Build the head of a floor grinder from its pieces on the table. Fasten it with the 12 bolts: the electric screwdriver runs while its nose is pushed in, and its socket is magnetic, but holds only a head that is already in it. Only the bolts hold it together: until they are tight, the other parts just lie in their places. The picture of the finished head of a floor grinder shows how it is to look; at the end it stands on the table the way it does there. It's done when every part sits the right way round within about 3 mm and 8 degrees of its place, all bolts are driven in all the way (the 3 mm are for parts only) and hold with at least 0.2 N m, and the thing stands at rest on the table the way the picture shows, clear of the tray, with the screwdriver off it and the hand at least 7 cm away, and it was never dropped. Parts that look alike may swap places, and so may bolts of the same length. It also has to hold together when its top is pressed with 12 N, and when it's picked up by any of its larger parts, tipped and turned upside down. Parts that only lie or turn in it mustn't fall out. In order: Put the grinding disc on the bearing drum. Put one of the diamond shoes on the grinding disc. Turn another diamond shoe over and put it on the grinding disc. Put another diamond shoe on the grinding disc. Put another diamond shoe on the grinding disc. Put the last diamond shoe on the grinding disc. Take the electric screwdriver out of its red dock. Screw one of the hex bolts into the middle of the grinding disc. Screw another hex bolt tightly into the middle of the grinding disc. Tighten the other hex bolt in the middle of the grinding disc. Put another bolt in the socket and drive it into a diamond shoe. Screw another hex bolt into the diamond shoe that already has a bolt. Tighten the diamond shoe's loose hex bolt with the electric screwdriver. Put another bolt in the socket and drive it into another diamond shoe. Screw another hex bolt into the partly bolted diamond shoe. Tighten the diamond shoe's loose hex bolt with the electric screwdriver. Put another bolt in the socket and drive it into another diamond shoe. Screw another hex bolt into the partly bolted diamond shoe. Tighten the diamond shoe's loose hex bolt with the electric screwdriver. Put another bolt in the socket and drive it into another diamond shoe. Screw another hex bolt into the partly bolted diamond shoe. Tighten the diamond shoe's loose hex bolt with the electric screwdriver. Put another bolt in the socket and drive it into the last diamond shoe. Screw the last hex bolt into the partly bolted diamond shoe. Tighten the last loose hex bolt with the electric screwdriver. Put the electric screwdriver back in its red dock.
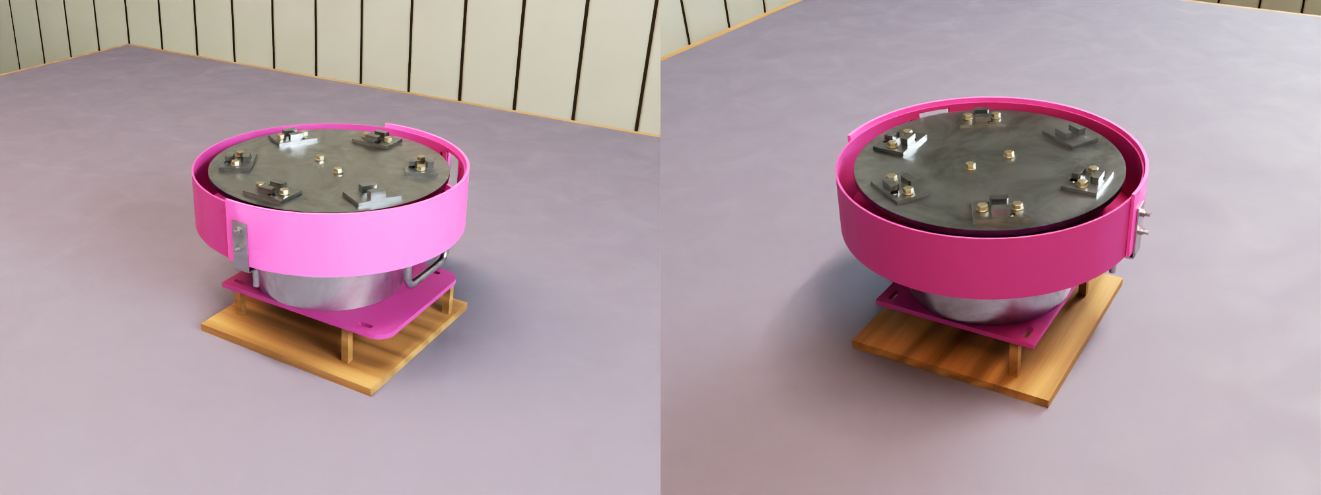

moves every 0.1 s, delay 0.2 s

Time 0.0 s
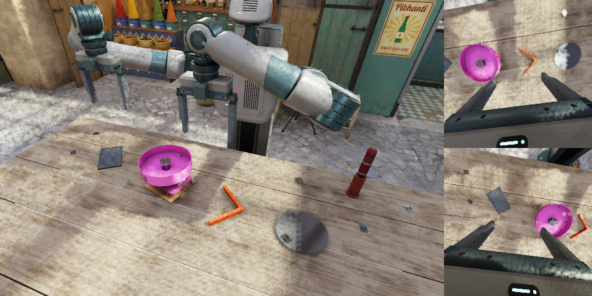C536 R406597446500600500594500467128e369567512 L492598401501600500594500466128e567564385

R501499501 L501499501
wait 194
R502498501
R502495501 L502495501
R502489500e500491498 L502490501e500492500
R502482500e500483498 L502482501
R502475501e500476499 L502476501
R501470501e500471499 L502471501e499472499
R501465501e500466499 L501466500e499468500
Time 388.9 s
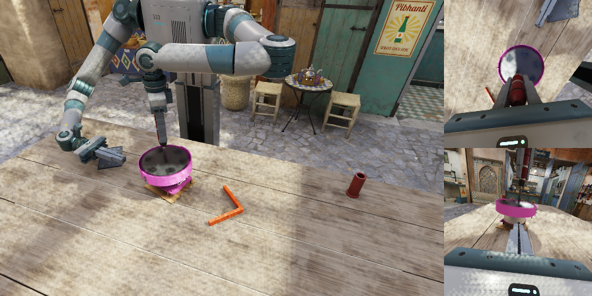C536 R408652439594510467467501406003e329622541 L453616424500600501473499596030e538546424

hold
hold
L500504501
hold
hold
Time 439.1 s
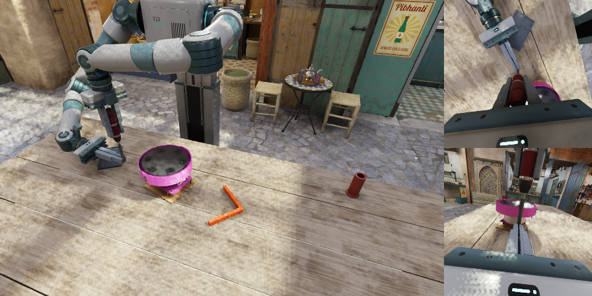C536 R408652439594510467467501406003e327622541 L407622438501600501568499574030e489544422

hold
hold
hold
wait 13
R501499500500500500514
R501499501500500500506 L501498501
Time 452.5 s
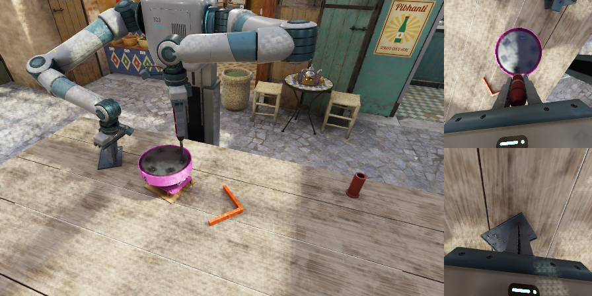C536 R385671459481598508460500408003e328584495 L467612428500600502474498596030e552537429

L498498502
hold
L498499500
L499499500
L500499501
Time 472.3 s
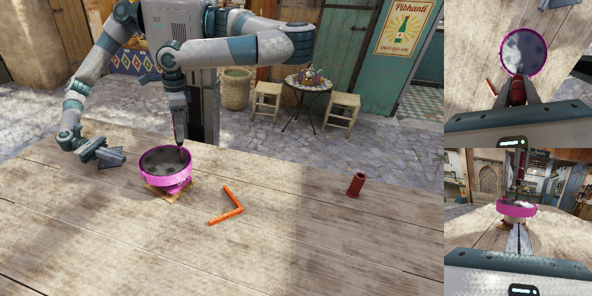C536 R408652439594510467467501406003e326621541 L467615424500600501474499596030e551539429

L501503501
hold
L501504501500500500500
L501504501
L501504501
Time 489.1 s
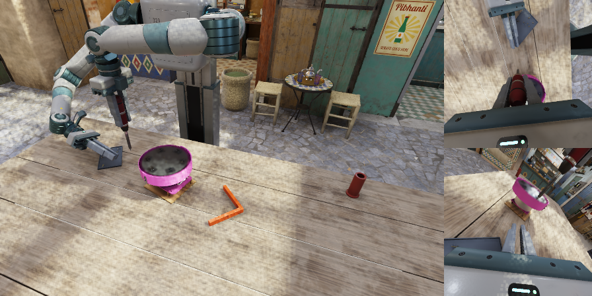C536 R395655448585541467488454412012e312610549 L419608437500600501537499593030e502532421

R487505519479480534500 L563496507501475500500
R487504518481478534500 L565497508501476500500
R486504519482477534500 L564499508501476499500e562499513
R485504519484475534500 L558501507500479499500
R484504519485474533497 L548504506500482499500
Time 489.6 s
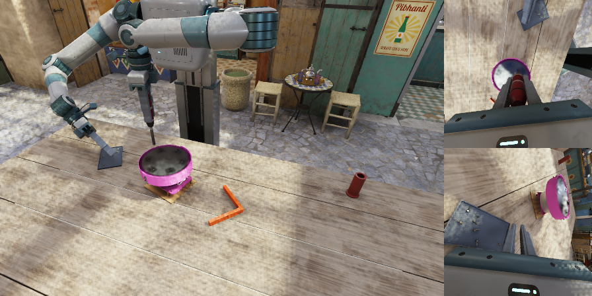C536 R390658455566568469537435433012e305598549 L443605438499600501498499600030e527529423

R484503518488472533509 L534507505500488499500
R484503518490471533500 L521510504500492500500
R484502518492470532500 L510511503
R483503518494470531500 L504509502
R485505517496471529500
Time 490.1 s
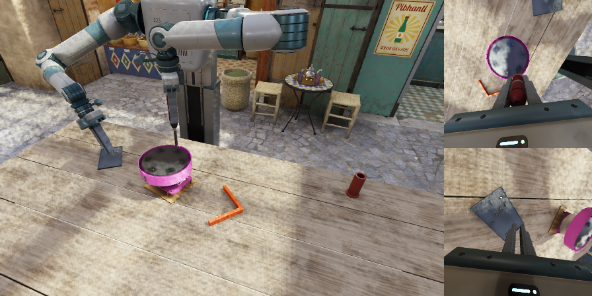C536 R384660463539588474583454469011e302592545 L461607439500600501475499597030e545531427

R487508515498474526500
R491512511499479521500 L501499501
R494515507500484516500
R497515505501489511500
R498512503501493507500
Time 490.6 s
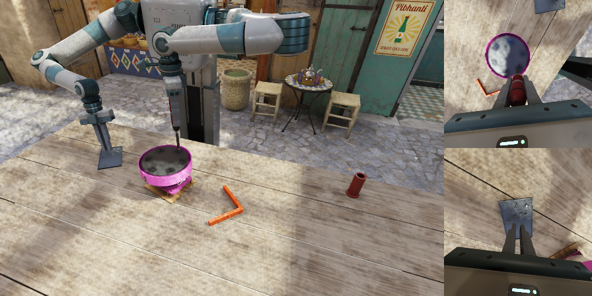C536 R378663469512597478599490507011e304590536 L462609439500600501473499596030e546532427

hold
hold
hold
hold
hold
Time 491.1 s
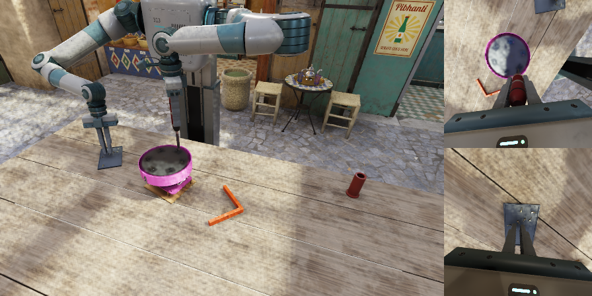C536 R377667470504598480598500518011e306592533 L462610439500600501473499596030e546532427

hold
hold
hold
hold
hold
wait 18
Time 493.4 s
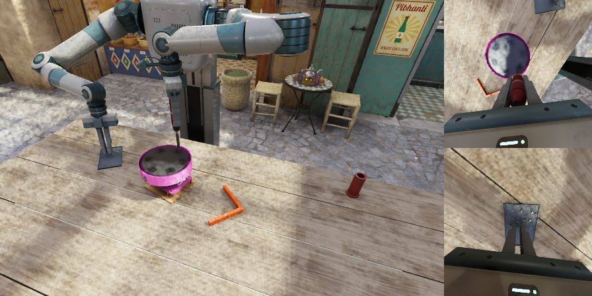C536 R377667470504598480598500518011e306592533 L462610439500600501473499596030e546532427

hold
hold
hold
hold
hold
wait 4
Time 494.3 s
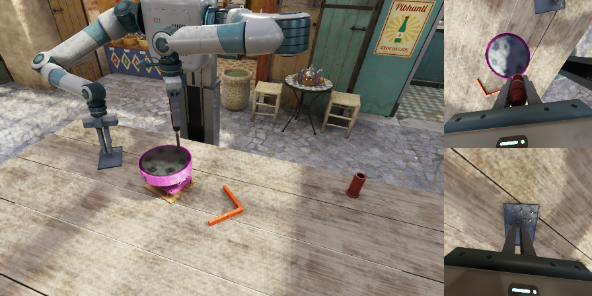C536 R377667470504598480598500518011e306592533 L462610439500600501473499596030e546532427

hold
hold
hold
hold
hold
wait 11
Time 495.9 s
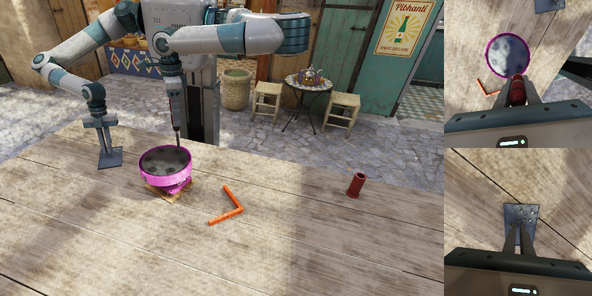C536 R377667470504598480598500518011e306592533 L462609439500600501473499596030e546532427

hold
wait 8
R500500500 L500500501
R500502500500499500500 L500501501
R501504500500497500500 L500503501
R501506500500496500500 L500503501
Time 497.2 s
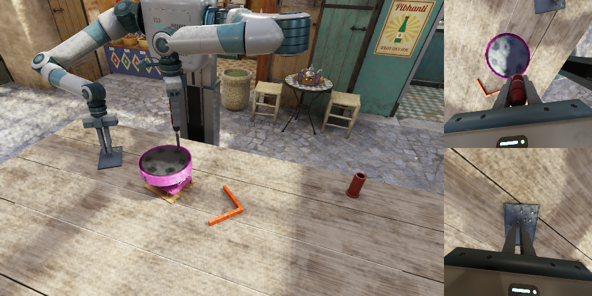C536 R377667470504598480598500518011e306592533 L462610439500600501473499596030e546533427

R502506500 L500503501
R501506500500498500500 L500502501
R501505501 L500501501
R500504501500499500500 L500501501
R501503501
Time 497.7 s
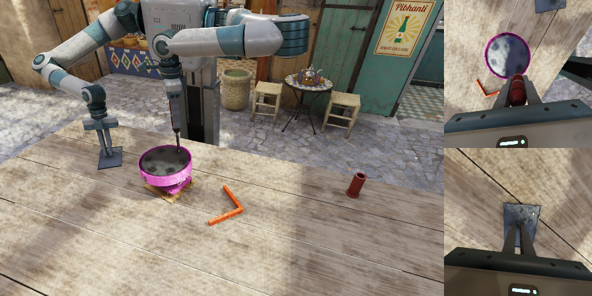C536 R377670470504598481598500522011e306592533 L462611439500600501473499596030e546534427

R501502501 L500500501
R501501501
hold
L501499501
hold
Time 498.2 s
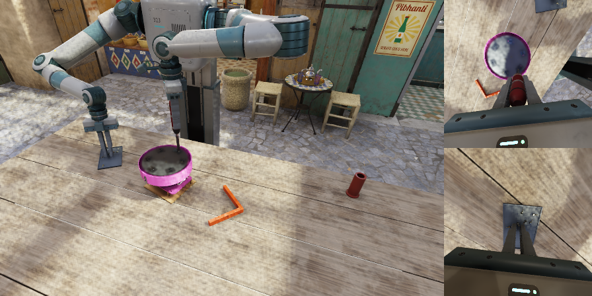C536 R377671470505598481597500522011e307593533 L462612439500600501473499596030e546534427

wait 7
L500499501
R500500501 L500500501
L500501501
L500502501
R500499501
R500499501499500500497 L500500500
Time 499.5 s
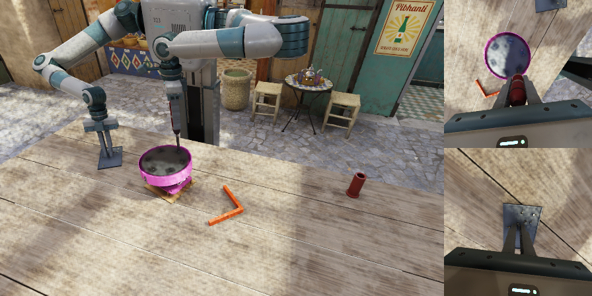C536 R377671470505598481597500522011e307593533 L462613439500600501473499596030e546535427

hold
L501500501
R501499500500500500497 L501500502
L501500503
R501499500500500500504 L500500502
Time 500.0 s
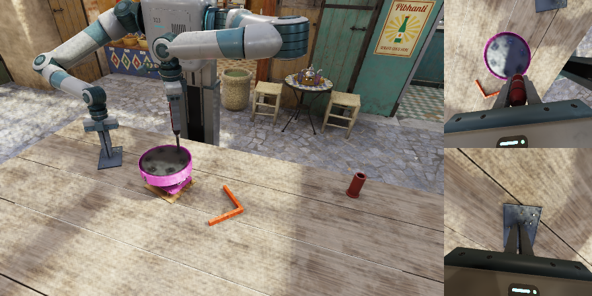C536 R377671470505598480597500522005e306593533 L462613439500600501473499596030e546535427

R500499501500500500497 L499500501
hold
L500500500
R500500501500500500509
L501501501
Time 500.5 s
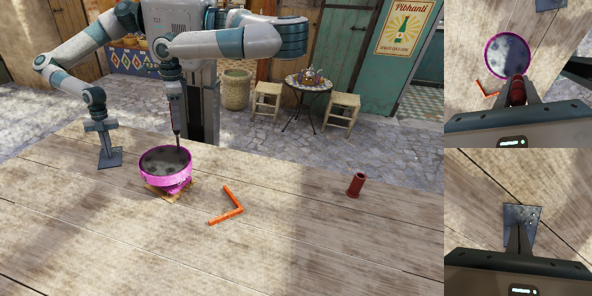C536 R377671470505598480597500522002e307593533 L462613439500600501473499596030e545535427

L501501501500500500500
R500499501500500500509 Le498499499
hold
L500501501
R501500500
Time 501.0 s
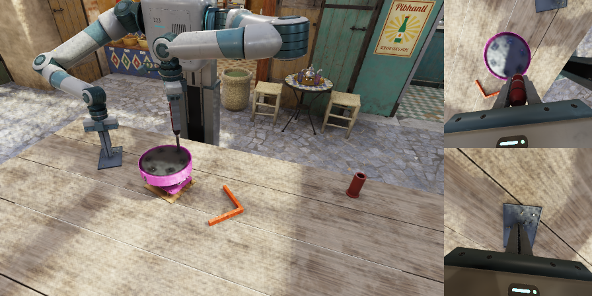C536 R377671470505598480597500522003e307592533 L462613439500600501473499596030e545534427

hold
R501499500500500500509
hold
hold
hold
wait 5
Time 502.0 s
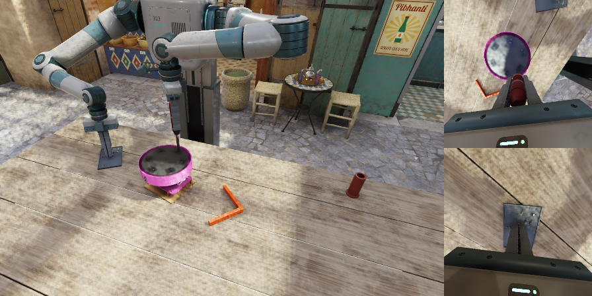C536 R377671470505598480597500522003e307592533 L462613439500600501473499596030e545534427

R501495501500501500500
R501491500500502498500 L501502501
R503484499499506495500
R505480497500510491500
R509479494500517485500
R512479491501522479500 L500502502
R515481488502526474500 L500503501
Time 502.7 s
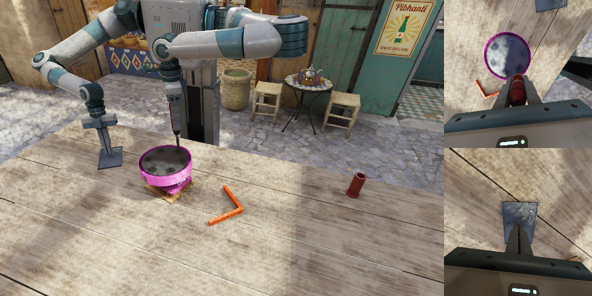C536 R378666469509597479599494515003e306591534 L462613439500600501473499596030e545534427

R516482486504529471500
R518484485506530470500
R518484485508530469500
R518483485510529469500
R517482485512528468500
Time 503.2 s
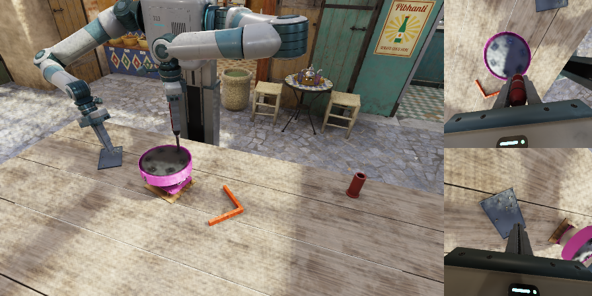C536 R385659463539589475585455472003e303591544 L462614439500600501473499596030e545535426

R517482484513527468500 L501503501
R516484484515526467500
R516486483517524467500
R516488482519522467500
R516491481520520467500
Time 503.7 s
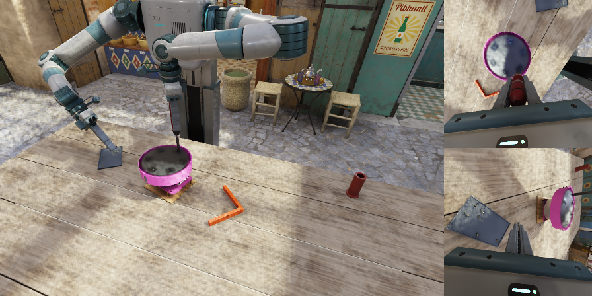C536 R391653457563572470546435439003e303594548 L462614439500600501473499596030e545535426

R516494481522519467500
R516496480523517467500
R515497480524515467500
R515498480525513467500
R515498481525511468500
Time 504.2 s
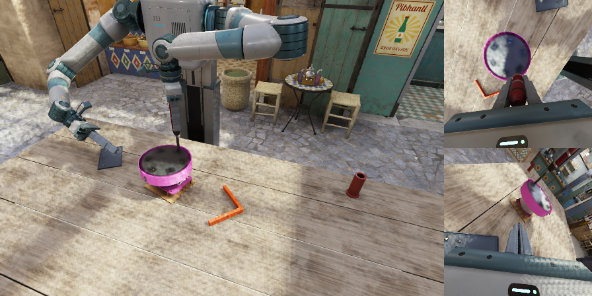C536 R397650449583546468496448415003e309603549 L462614439500600501473499596030e545535427

R516499482524508470500
R516501484522506474500
R516503487517504479500
R516505491513503485500
R513505494508502490500
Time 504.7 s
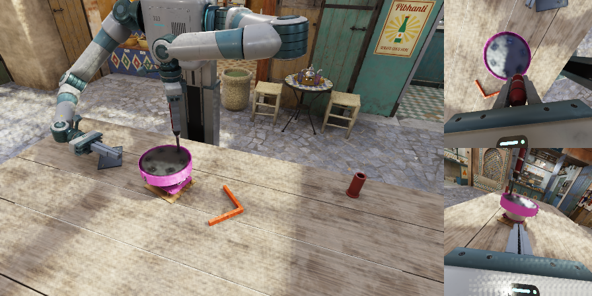C536 R403650441593518468470487406003e320616544 L462614439500600501473499596030e545535427

R510504497505501494500
hold
hold
hold
hold
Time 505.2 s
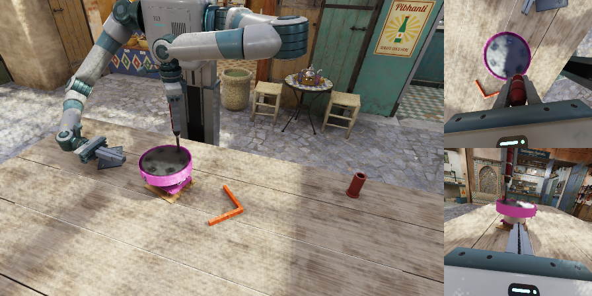C536 R408652439594510467467501406003e327621541 L462614439500600501473499596030e545535427

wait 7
L500500501
L500497501
L498492501500499500500
L493489501500497500500
L482485500500493500500
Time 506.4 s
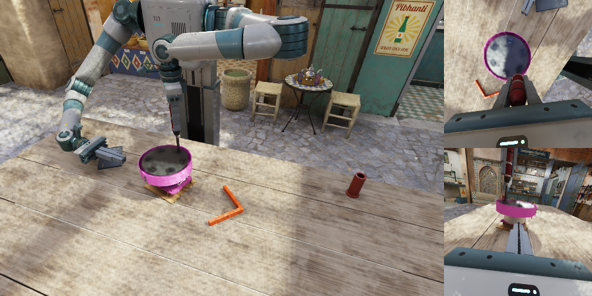C536 R408652439594510467467501406003e327621541 L462614439500600501473499596030e545535427

L470485499500488501500
L457489498500481500500
L446492497499477500500
L439494497499474500500e437493488
L436494497499473501500
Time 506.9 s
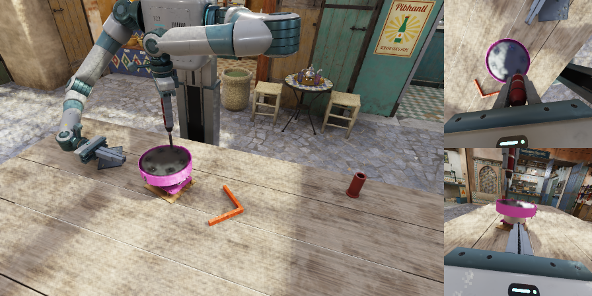C536 R408652439594510467467501406003e327621541 L454610439500600501462499592030e537532424

L437494497499471501500
L439494498499470501500
L445496501500467501500
L452497504500465501500
L459499507500462501500
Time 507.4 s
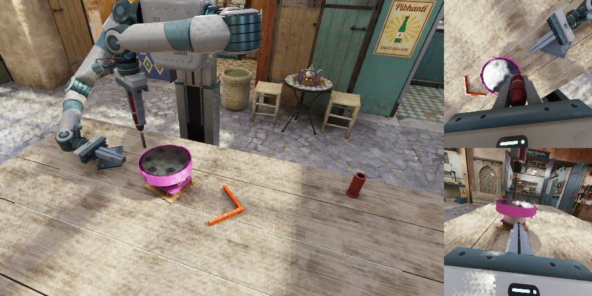C536 R407652439594510467467501406003e327622541 L428608437500600501429500571030e511530421

L466502509499461501500e463497503
L473508509499465500500
L480514508499472500500
L488520505500481500500
L495521503500488501500
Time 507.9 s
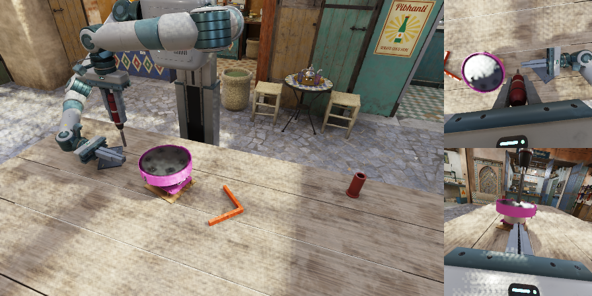C536 R407652439594510467467500406003e327621541 L410609440500600500402500522030e491530422

L499517501
L501511501
L501505501
L501502501
hold
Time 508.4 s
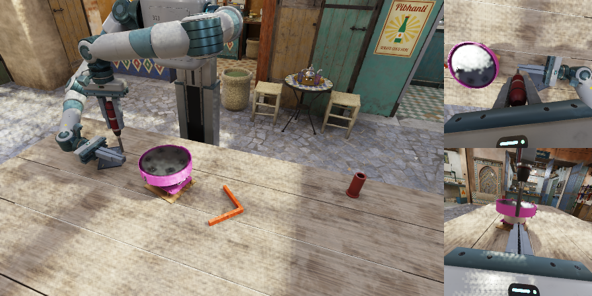C536 R408652439594510467467501406003e327621541 L408617441499600500400499508030e489534422

hold
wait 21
L501498500
L500500497
L500502495
L500503495
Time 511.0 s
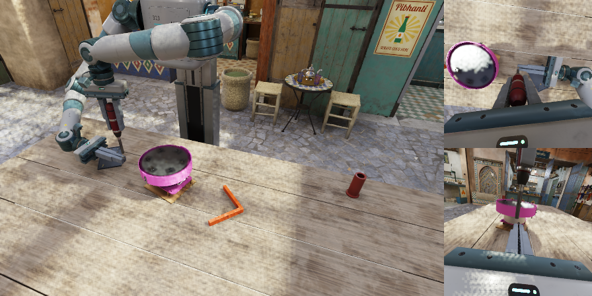C536 R407652439594510467467501406003e327621541 L408617441499600500400499508030e489534422

L500503498
L501503500
L501503501
L501503501
L501503501500503500500
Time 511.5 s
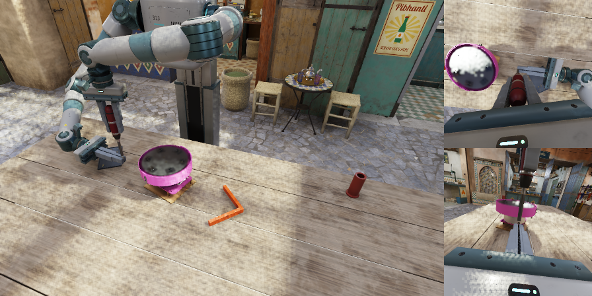C536 R407652439594510467467501406003e327621541 L407619439499600500400499508030e489536422

L501503501500513500500
L502503501500524500500
L502502500500532500500
L503501500500535500500
R501497500 L503500500500536500500
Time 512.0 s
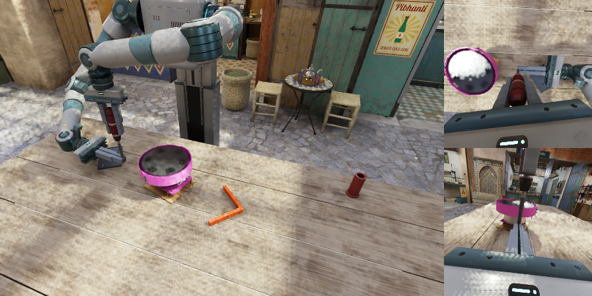C536 R407652439594510467467501406003e327621541 L407621439499600500403499524030e489537422

L502500500500536500500
L502499500500536499500
R501499501 L501499500500536500500e498500500
Re499500497 L501499500500537500500
L502499500500537500500e500501500
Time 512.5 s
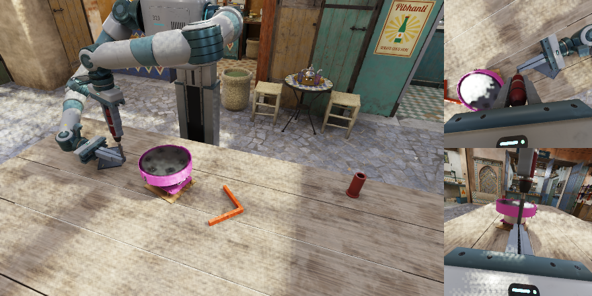C536 R408652439594510467467501406003e327621541 L407621439500600500424499565030e489538422

L502499500500537500500
L501497500500536500500
L501499500500536500500
L501499501500536500500
L501499501500537500500
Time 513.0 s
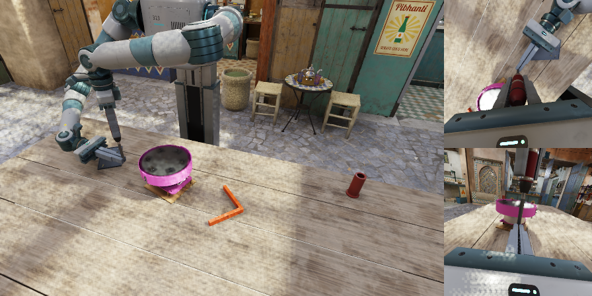C536 R407652439594510467467501406003e327620541 L407621439500600501471499596030e489538422

L501499501500537500500
L501499500500537500500
L500499500500536500500
L500498500500536500500
L500498501500536500500
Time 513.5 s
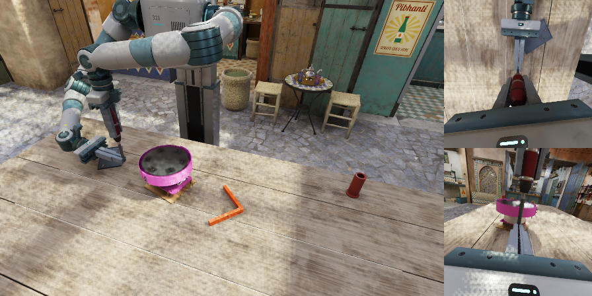C536 R407652439594510467467501406003e327620541 L407622439500600501523499597030e489539422

L500499501500537500500e498500500
Re500502498 L501499501500534500500
L501499501500524500500e499500500
Re498506498
R501497500 Le500498500
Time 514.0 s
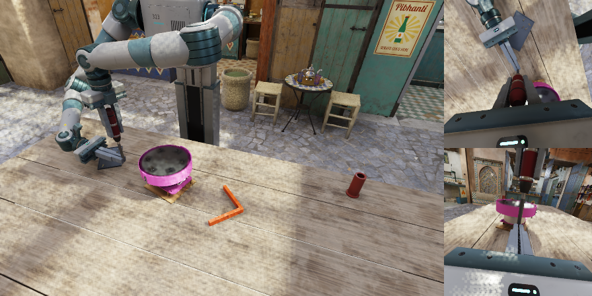C536 R407652439594510467467501406003e327620541 L407621439501600501564499576030e488539422

Re499504498
hold
hold
hold
hold
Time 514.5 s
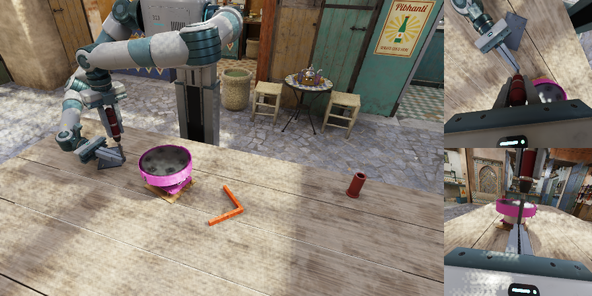C536 R407652439594510467467501406003e327621541 L407622439501600501572498569030e488539422

hold
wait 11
R501498501500500500515
R501499501500500500506 L501498501
R500500501500500500497
R496501503499500502500 L502493500
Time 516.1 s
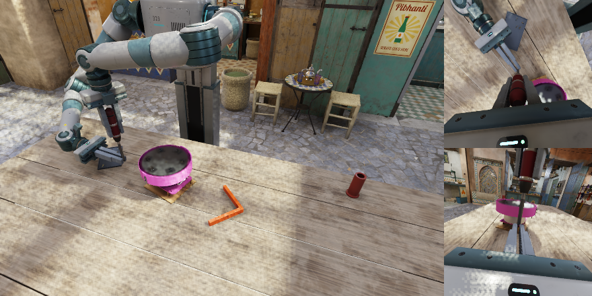C536 R407652439594510467467501406018e327621541 L407622439501600501572498569030e488539422

R489501505498500504500 L503489501500498501500
R481502510494499510503 L507482499500493500500
R476503514490499516500 L513476499500486500500
R476506518486497524500 L522470496500476500500e522480498
R479507520483496530500 L531467495500467500500
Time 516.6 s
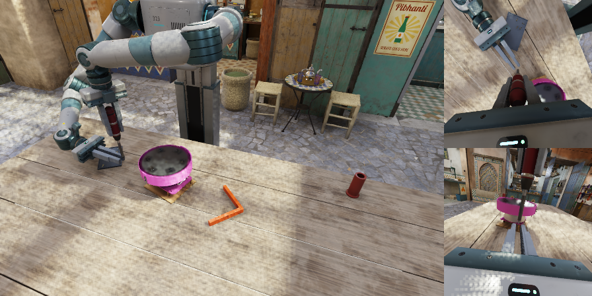C536 R404652440594513467467497406012e324619542 L408619438501600501571499571030e489538422

R484507521482493534500 L540467496500463500500
R486507522481491537500 L548472499500462500500
R487506522481488537500 L554479503500464500500e553484502
R486506523482486537497 L560487508501467500500
R486506523484484537509 L565493511501470500500
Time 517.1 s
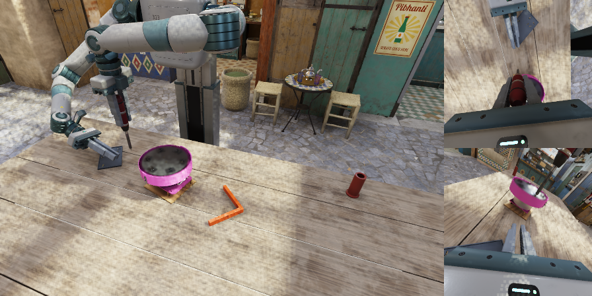C536 R396656449582547467485462409012e309603549 L422606437500600501530499595030e507528421

R486505523485483537500 L567496513501471500500
R486505523487481538500 L565500514500474499500e560497510
R485505523489479537500 L558503513500477499500
R483504522491478537500 L545506511500482499500
R482504522493477537500 L531510508501487500500
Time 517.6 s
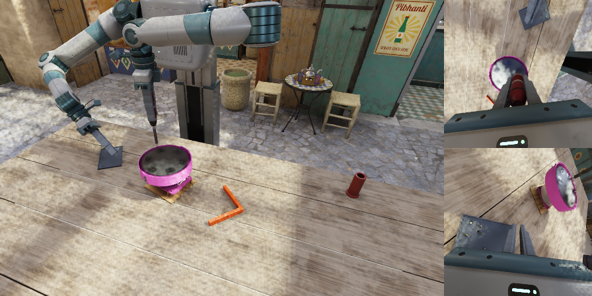C536 R390659459556577470531447421011e303592546 L448605440500600501488499599030e533526424

R482503522495476536500 L518511505
R482502522497475536500 L509510503
R483503521499476534500 L504506501500499499500
R485506519501477531500
R489510515502481525500
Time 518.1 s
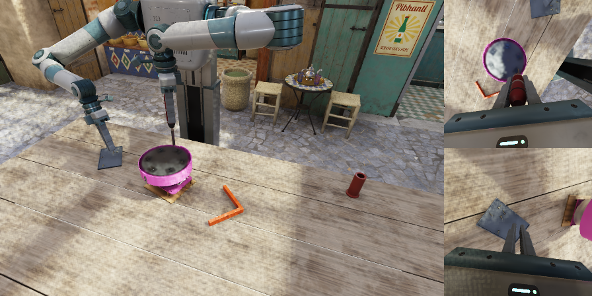C536 R384660467524594476573466441011e303589539 L458608442500600501474498596030e541528426

R492514510503485520500
R495515507502490513500
R497513504502494509500
R499509503
hold
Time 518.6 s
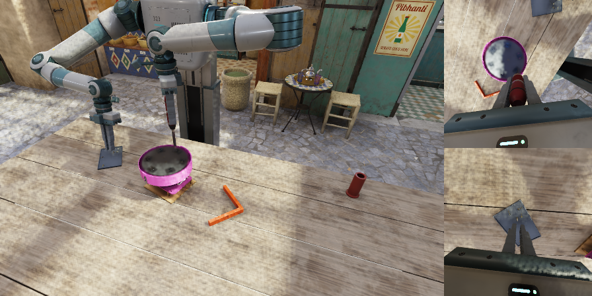C536 R379665472495598480593497463011e309591527 L458609442500600501473499596030e540529426

hold
hold
hold
hold
hold
hold
